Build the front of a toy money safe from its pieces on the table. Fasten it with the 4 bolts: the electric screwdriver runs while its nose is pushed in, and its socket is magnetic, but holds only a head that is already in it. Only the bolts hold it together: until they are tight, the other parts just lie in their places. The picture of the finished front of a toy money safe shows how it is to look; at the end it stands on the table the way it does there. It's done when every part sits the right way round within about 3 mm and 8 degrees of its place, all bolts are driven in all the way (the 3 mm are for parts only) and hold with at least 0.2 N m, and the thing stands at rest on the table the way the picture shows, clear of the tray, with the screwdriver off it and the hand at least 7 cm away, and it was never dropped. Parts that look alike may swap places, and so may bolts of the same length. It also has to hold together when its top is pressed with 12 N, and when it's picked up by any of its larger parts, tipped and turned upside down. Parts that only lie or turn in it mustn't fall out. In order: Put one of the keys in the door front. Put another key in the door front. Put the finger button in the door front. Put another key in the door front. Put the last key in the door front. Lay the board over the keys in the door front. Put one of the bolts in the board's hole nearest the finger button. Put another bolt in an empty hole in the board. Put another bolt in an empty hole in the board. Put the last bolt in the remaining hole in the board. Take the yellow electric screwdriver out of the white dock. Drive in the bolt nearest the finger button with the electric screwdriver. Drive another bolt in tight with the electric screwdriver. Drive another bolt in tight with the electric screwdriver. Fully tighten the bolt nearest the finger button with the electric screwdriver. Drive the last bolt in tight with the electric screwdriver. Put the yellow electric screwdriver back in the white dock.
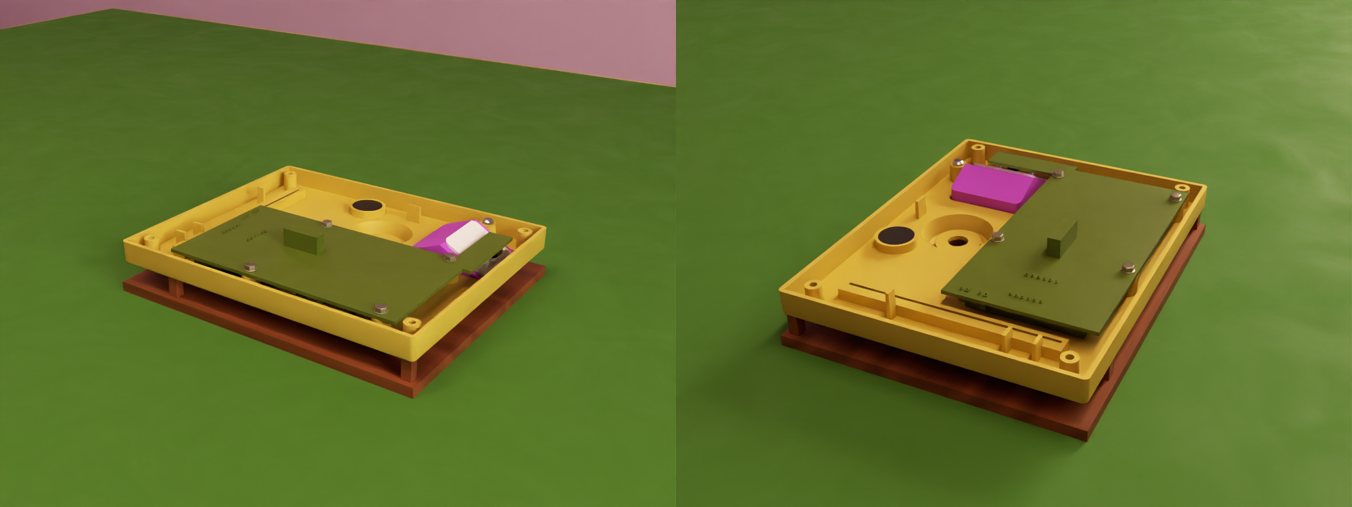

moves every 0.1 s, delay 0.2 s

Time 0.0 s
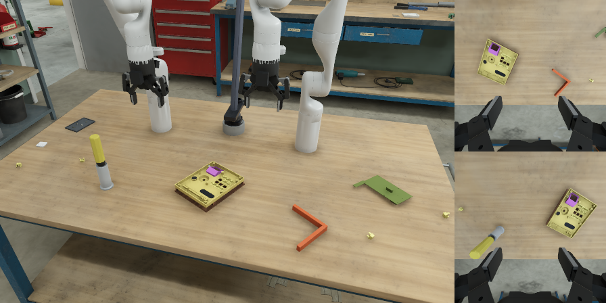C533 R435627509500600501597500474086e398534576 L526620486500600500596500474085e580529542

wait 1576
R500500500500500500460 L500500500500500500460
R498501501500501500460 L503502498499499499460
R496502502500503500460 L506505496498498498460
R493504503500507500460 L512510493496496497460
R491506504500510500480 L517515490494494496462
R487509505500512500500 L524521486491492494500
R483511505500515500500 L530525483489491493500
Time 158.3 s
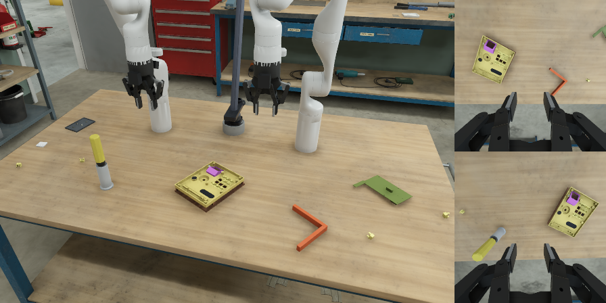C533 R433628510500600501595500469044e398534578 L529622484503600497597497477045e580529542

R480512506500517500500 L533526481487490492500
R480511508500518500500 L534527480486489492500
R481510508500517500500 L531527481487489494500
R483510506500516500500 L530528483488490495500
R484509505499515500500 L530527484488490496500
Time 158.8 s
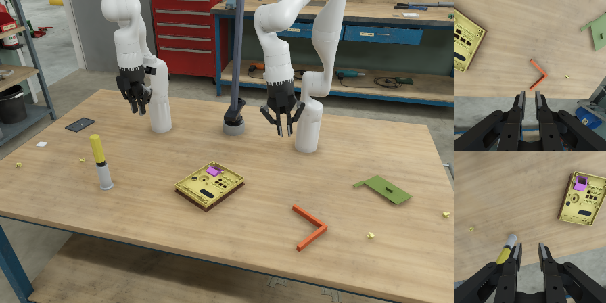C533 R424634513500600501583501444028e399532583 L544635474517596479598482496016e580529544

R485509505499514500500 L530527485489491497500
R485509506500514500500 L529526485490492497500
R485509505500513500500 L527525485490492498500
R486508505500512500500 L525524485491492499500
R488508504500512500500 L524524485492493499500
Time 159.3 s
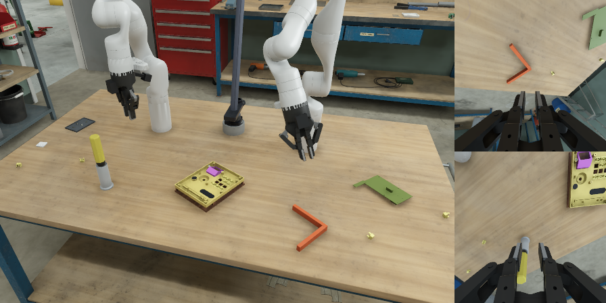C533 R416639516500600501564501423028e400531587 L560650465529589466595476518016e578530540

R487508504500512500500 L525523485492493500500
R487509505500512500500 L525522486493493501500
R487509505500512500500 L525522486493493501500
R488509505500512500500 L524521486493493501500
R488508505500511500500 L523521487494494501500e490509479
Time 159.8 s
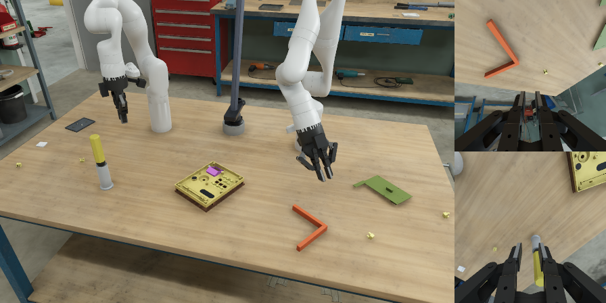C533 R409644519500600501544501410028e400531589 L573662457535584458592480535016e574533529

R488507505500511500500 L521520487495494502500
R489507504500511500500 L521521487495494502500
R488507504500511501500 L522521487495494502500
R488507504499511501500 L522522488496494503500e504514472
R487507504499511500500 L523522487496494503500e516516469
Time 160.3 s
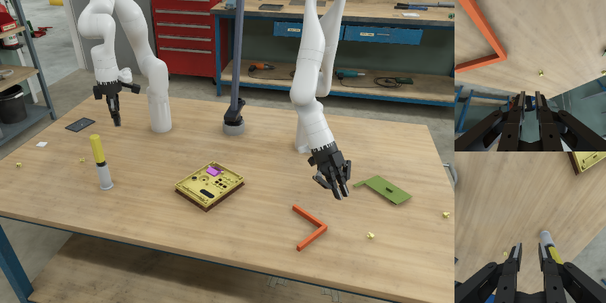C533 R403648521500600501524501403028e400531589 L585674450538580454587486547016e570538517

R485509506500514500500 L526525485495493504500e530520464
R482511507500517500500 L528528484495493504500
R480513508500518500500 L525526486495494504500
R480513507500518500500 L518521488496496503500
R481513507500518500500 L511515493498497502500
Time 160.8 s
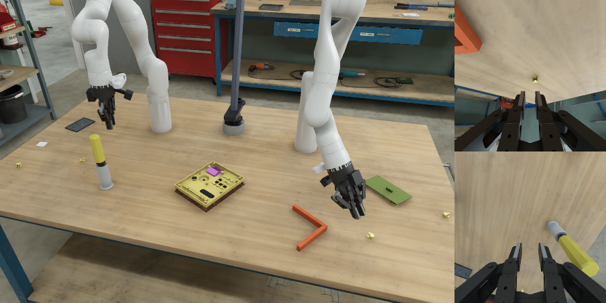C533 R395653524500600501499501400028e399531590 L598687442539579453581495559016e579548500

R481513508500518500500 L505510496
R481513508500518500500 L502504498
R482513507500518501500
R481512507500518501500 L500500500
R480512508500518500500
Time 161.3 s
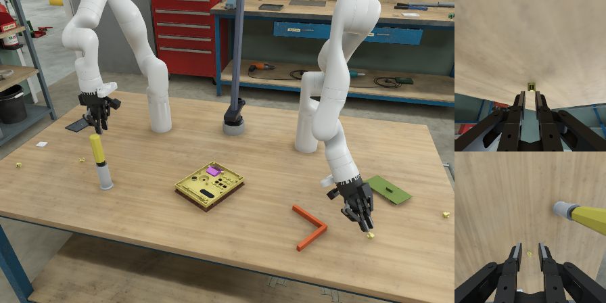C533 R385660527501600501466501406028e396532588 L604694439539579453578499563016e584554492

R478511508499519500500
R479512508499518501500
R480511507500518501500
R481512507500518500500
R481511506500518500500
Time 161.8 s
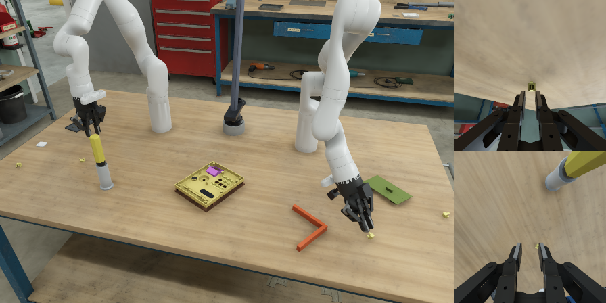C533 R374666531500600500436500423028e392533586 L604694439539579452578499562016e584555492

R481512507500518500500
R481512506500518501500
R481513508500518501500
R482512507499518501500
R483511508500517500500
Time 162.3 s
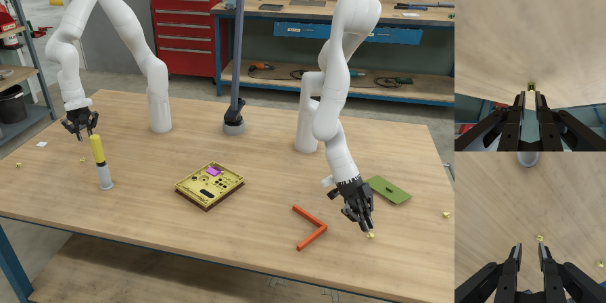C533 R364673535501600501414501449028e387536583 L604694439539579452578499562016e584555492

R485509506500514500500
R487507504500511501500
R491506502500508501500
R495504501500505500500
hold
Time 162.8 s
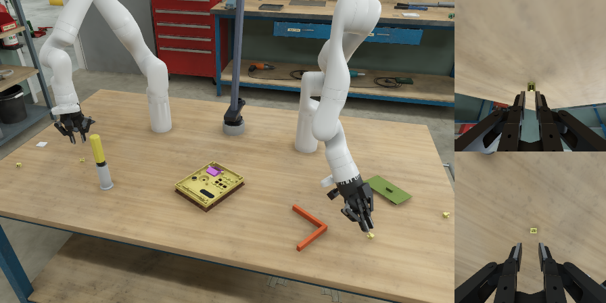C533 R355678538500600501403501475028e383538580 L604694439539579452578499562016e584555492

hold
R500500500
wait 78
L500501500
L501503501
L501506502499499500500
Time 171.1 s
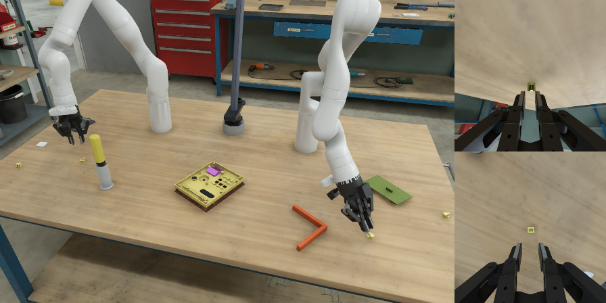C533 R354680538500600501402501479028e382539580 L604694439539579452578499562016e584555492

L501510502
L499511501
L500508500
L500504500500501500484
hold
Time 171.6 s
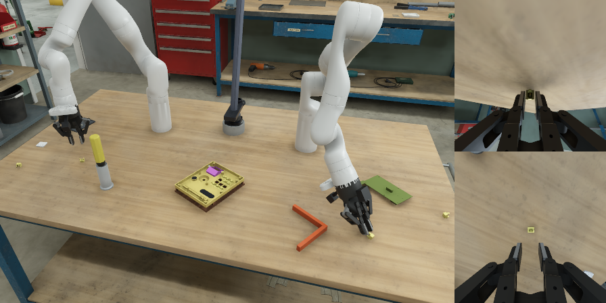C533 R354680538500600501402501479028e382539580 L604698439539579452578500563016e585558488

L500500501500500500500
hold
hold
L500500499
hold
hold
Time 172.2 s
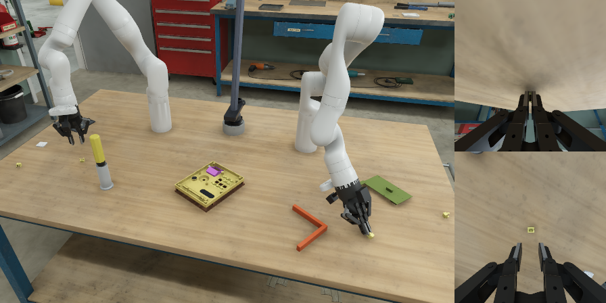C533 R354680538500600501402501479028e382539580 L604699440539579452578500563004e585559488

hold
hold
hold
Le506501500
hold
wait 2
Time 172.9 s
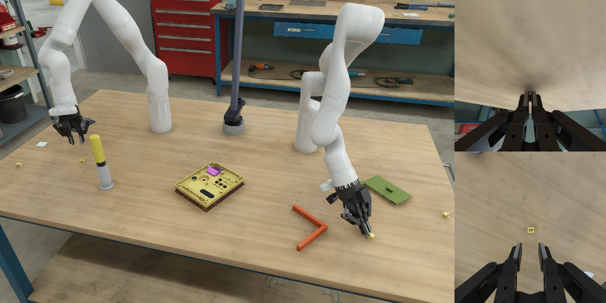C533 R354680538500600501402501479028e382539580 L604699439539579452578500563004e586559488

hold
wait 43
L500497500
L500494501
L498489502499499501500
L495486503499497502500
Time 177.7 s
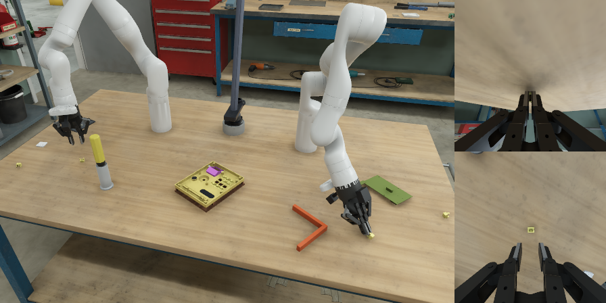C533 R354680538500600501402501479028e382539580 L604699439539579452578500563004e587559488

L488481505497493504500
L481478509495488506500
L474480512492484508500
L470484514491481510500
L468489516490479511500e488494508
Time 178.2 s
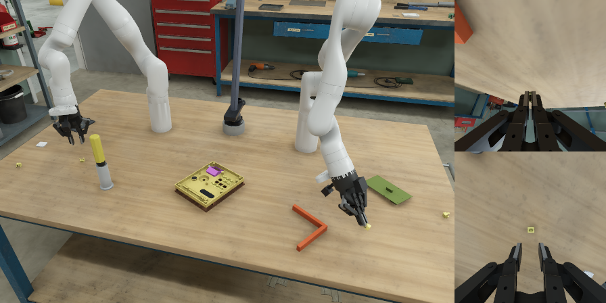C533 R354680538500600501402501479028e382539580 L599690442539579452571508570004e583552496

L468490517489479512500
L470494517489480511500
L470498515490481510500
L472500516491481510500
L473500516491482510500
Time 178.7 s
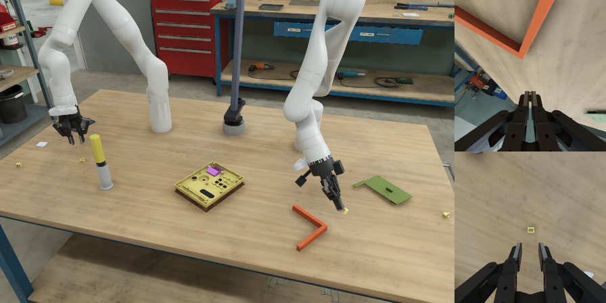C533 R354680538500600501402501479028e382539580 L583684451540578452537534586004e575548501

L473500517491482510500
L472501517491482509500
L471500516490482509500e466501509
L470499516489481510500e462499516
L469498517489480511500
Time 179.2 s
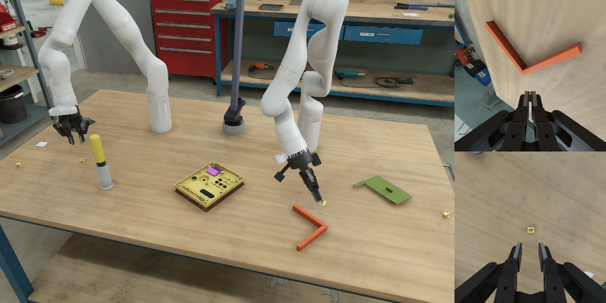C533 R354679538500600501402500479028e382539580 L568684460542578453498553585004e564549501

L468498518489479511500e470501515
L465499518488479512500
L465499518488479512500e466502519
L467500518488479511500e464502524
L466500519488478511500
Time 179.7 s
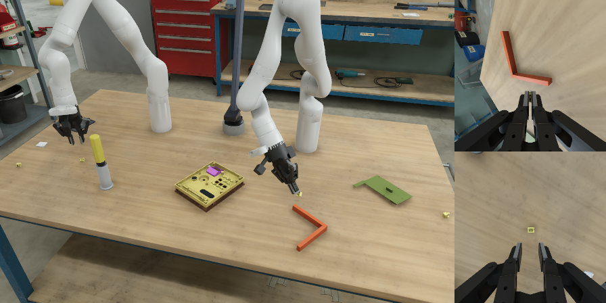C533 R354679538500600501402500479028e382539580 L551683469543577453457564564004e546549509

L465500520487478512500
L464499520487479512500
L465498519487479511500
L466497518487478511500
L467497517487478512500
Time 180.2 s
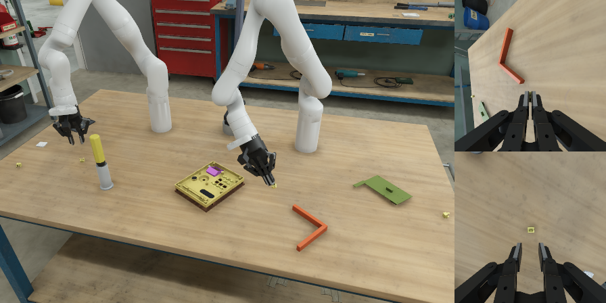C533 R354679538500600501402500479028e382539580 L532683480545576453424560525004e530551520

L466497518487479512500
L465496518487479511500
L465496519487479511500
L467496519487479511500
L467496519486479511500
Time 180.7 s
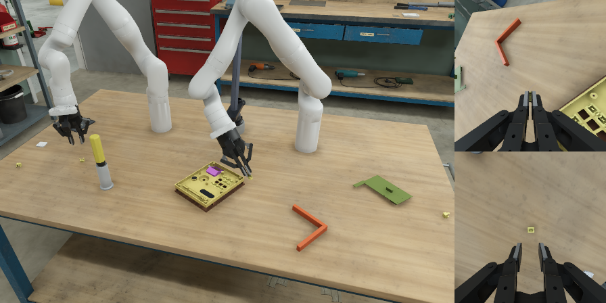C533 R354679538500600501402500479028e382539580 L514681490547575453412542478004e519555529

L467496520486480511500
L470501518488482510500
L474506515490484508500
L482513510493488506500
L488515506495493504500
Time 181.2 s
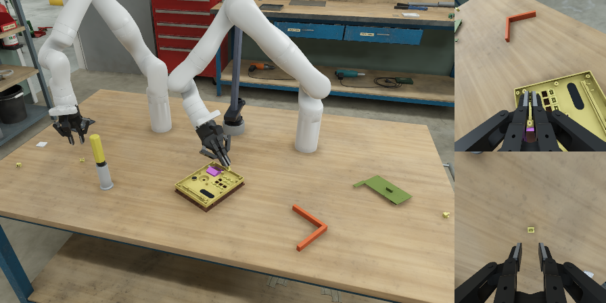C533 R354679538500600501402500479028e382539580 L498679500549574453420516442004e508560541

L494517502
L497515501499499501500e492510497
L499510500
L500506500
hold
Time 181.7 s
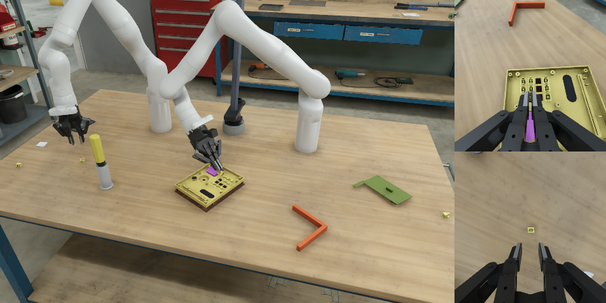C533 R354680538500600501402500479028e382539580 L490687504550573454430504429004e501568543

hold
hold
hold
hold
hold
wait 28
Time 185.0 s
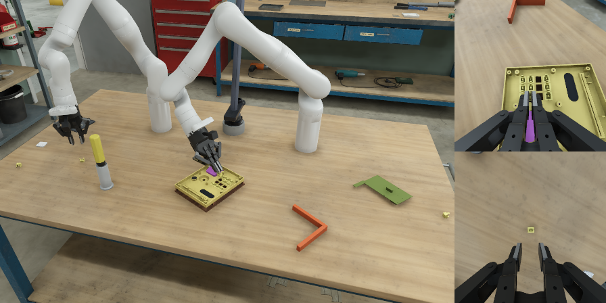C533 R354680538500600501402501479028e382539580 L490688504550573454430504429004e500569543

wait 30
L500501499
hold
L501504498
L501507498
L502508498
L501507499499500500500
L500505500
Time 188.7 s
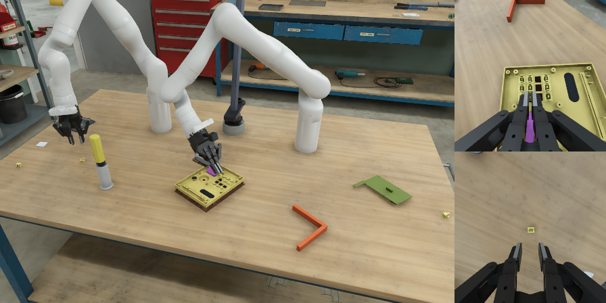C533 R354680538500600501402501479028e382539580 L490690503550573454430504429004e499570542

L500504501
L499501500
hold
hold
L500500500
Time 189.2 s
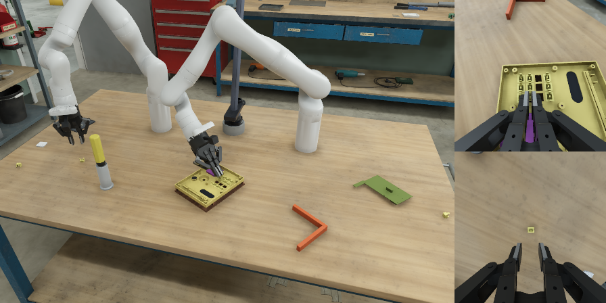C533 R354680538500600501402501479028e382539580 L490692503550573453430503429004e498571543

Le497499517
hold
hold
hold
hold
hold
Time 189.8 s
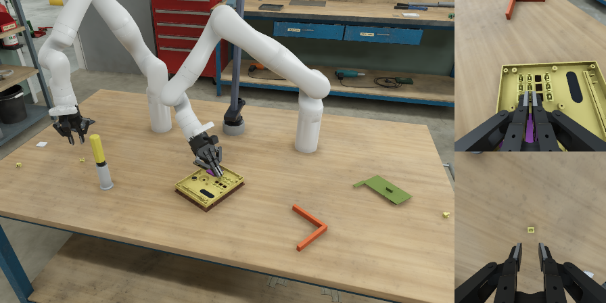C533 R354680538500600501402501479028e382539580 L490692503550573453430503429004e497571547

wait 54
L500501500
hold
L500502500500500500514
L500501500500500500506
hold
hold
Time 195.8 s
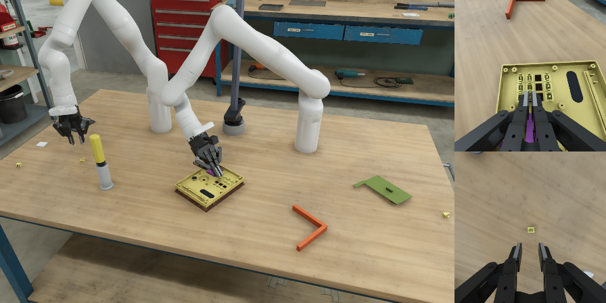C533 R354680538500600501402501479028e382539580 L490693503550573453430503429004e497571547

hold
hold
hold
hold
hold
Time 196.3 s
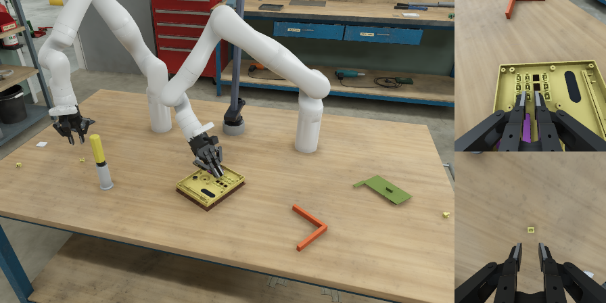C533 R354680538500600501402501479028e382539580 L490693503550573454430503429012e497571547

hold
Le497501517
hold
hold
hold
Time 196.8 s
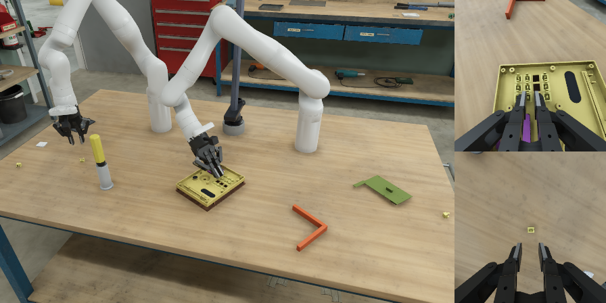C533 R354680538500600501402501479028e382539580 L490693503550573454430503429012e497571549

hold
L500500500
hold
hold
hold
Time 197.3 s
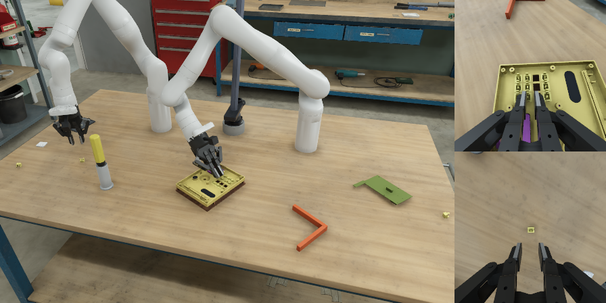C533 R354680538500600501402501479028e382539580 L490693503550573454430503429012e496571551

hold
hold
hold
hold
hold
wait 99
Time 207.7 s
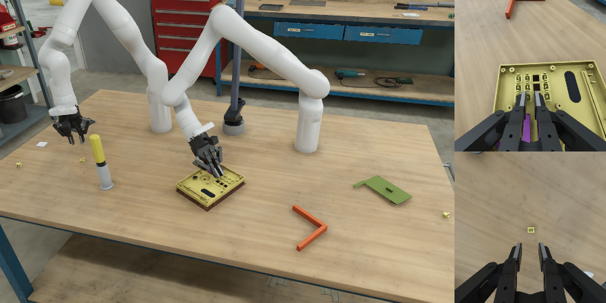C533 R354680538500600501402501479028e382539580 L490693503550573454430503429012e496571551

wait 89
R500502500 L500498500
R500507499 L500495500
R500513499 L501491500
R500518500 L503487500500499501500
R499520500 L507483498501498503500
R499522500 L513481496501496505500
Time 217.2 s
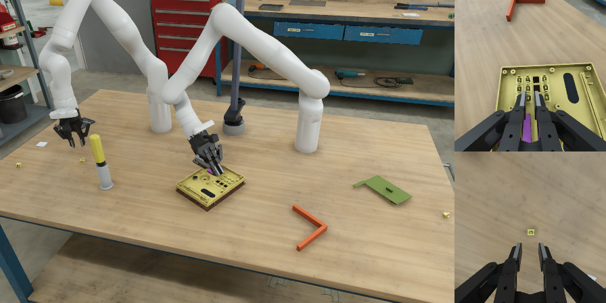C533 R354682538501600501402501479028e380540578 L491691503550573453430503429012e497570551

R499519500 L519482492501495507500
R500513500 L525486490501493510500
R499506499 L531489489502491512504
R500503500500500501500 L534490490503490513500
L535489490503489514500
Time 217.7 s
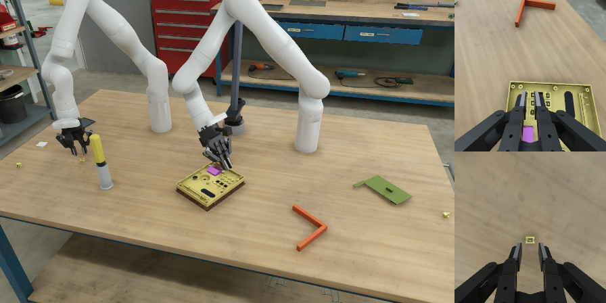C533 R353693538501600501402501479028e374545572 L500682499544580459437495423012e509557548

L536489490504489514500
L537491490504489513500
L537492489504488513500
L536491488505488512500
L536491487506488512500
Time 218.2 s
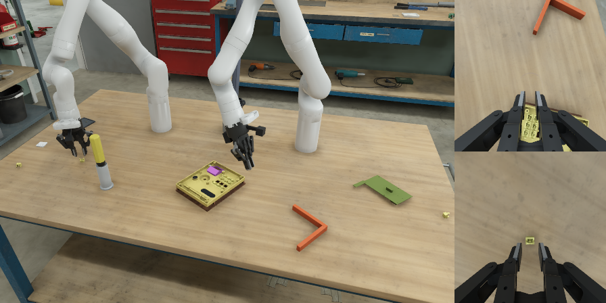C533 R353693538500600501402500479028e374545572 L519677493530591472456487411016e532541542

L535492488506488512500
L535492488506487511500
L535492488506487511500
L535492487507488510500
L533493489507489509500
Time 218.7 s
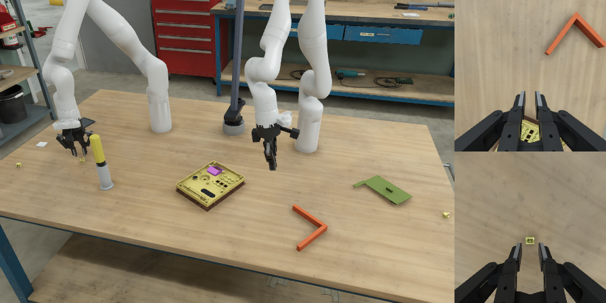C533 R353693538500600501402500479028e374545572 L538672486514598487480490403016e555533538

L527494490505491507500
L521497493504493505500
L514498496503495504500
L509499498502497502500
hold
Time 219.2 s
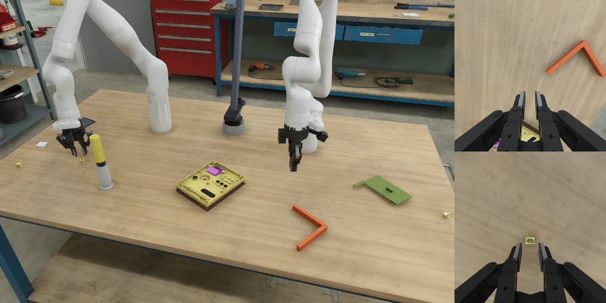C533 R353693538500600501402500479028e374545572 L553669481502600498498498400016e568532535

hold
hold
hold
hold
hold
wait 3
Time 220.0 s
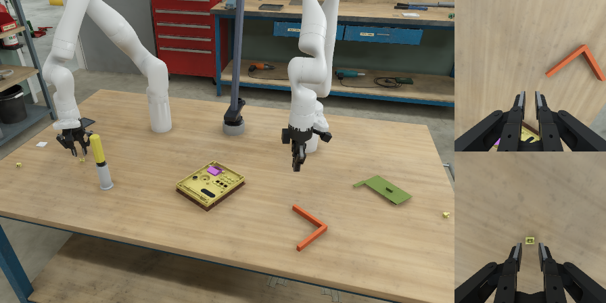C533 R353693538500600501402500479028e374545572 L555669481501600499499499400016e570532534

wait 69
R500501500
R500503500
R500506501
R500510501
R500511500
R501508500
R500503500500500500472
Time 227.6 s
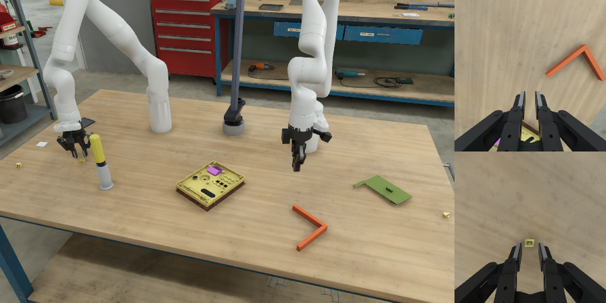C533 R353696538500600501402500480028e373546570 L555669481501600499499499400016e570532534

R500501500
hold
hold
hold
hold
